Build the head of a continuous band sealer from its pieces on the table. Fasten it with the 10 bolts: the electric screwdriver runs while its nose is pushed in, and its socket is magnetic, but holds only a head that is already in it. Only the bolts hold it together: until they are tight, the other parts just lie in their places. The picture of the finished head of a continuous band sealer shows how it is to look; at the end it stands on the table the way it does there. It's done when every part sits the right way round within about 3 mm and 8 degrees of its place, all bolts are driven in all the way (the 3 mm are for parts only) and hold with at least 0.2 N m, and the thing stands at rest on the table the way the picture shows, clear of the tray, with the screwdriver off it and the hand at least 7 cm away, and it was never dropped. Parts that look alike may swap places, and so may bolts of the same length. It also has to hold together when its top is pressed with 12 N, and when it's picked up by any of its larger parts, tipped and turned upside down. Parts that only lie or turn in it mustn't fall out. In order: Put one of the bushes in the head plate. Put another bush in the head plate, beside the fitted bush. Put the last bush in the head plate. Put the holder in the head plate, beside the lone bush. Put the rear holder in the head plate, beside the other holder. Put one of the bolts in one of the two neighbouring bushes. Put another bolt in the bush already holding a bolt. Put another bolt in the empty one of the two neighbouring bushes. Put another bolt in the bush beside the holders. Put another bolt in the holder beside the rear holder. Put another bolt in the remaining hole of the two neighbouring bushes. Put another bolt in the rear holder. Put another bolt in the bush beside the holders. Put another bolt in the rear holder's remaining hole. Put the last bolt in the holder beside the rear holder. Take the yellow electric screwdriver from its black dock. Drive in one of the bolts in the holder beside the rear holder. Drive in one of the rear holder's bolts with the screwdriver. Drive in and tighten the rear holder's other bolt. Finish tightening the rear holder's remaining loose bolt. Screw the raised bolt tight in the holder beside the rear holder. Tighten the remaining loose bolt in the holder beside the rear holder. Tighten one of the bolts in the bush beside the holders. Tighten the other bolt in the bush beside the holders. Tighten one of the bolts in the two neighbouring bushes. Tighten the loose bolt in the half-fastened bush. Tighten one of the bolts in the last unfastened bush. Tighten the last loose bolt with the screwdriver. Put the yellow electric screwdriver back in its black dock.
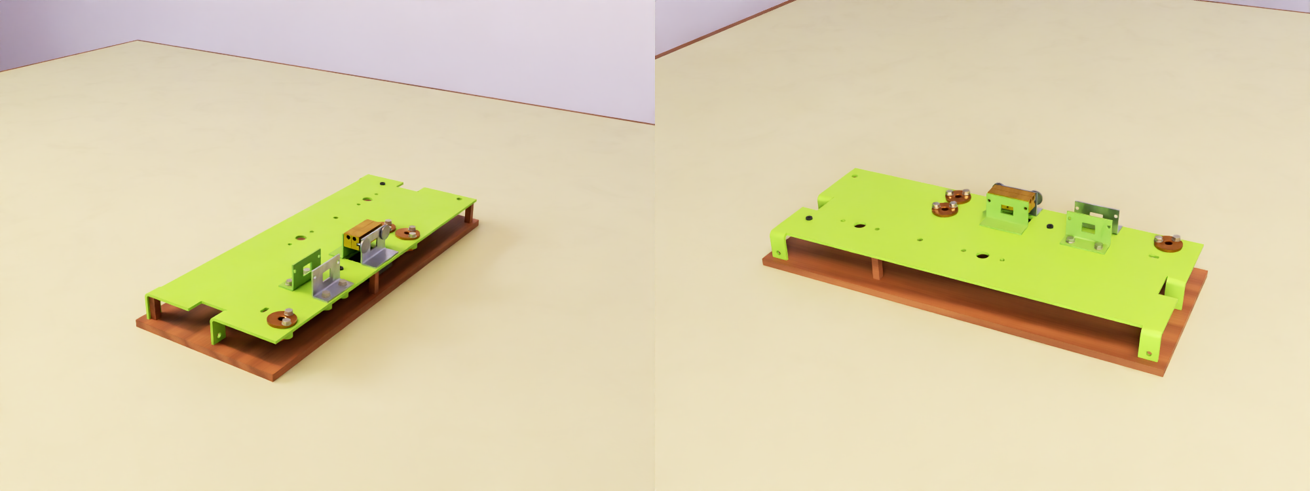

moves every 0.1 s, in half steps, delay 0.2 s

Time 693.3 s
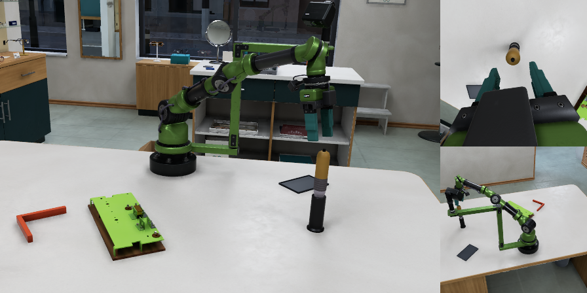C519 R573594544514598486429500430058e510566600

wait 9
R500500500500500500494
R501506498
R503514497
R505528497500500500504
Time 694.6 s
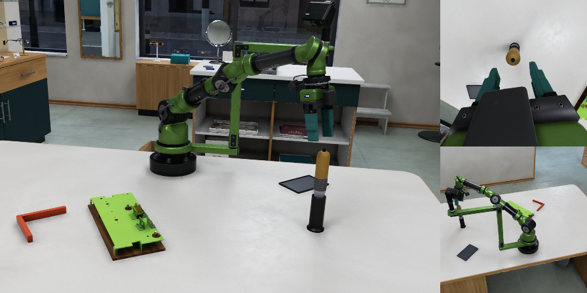C519 R573594544514598485428500430058e511566600

R507538495498500499490
R508544494498500499496
R509546492
R511550491
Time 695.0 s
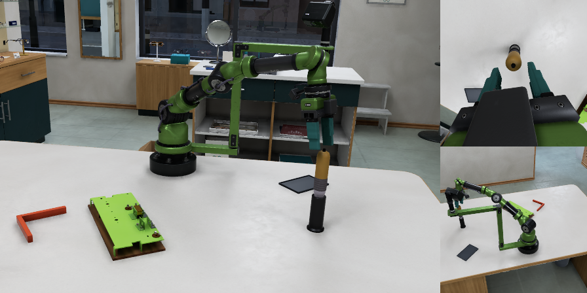C519 R574601543514598485428500430052e508565599

R508550491500500500506e496520483
R505540491
R504528493
R503514497
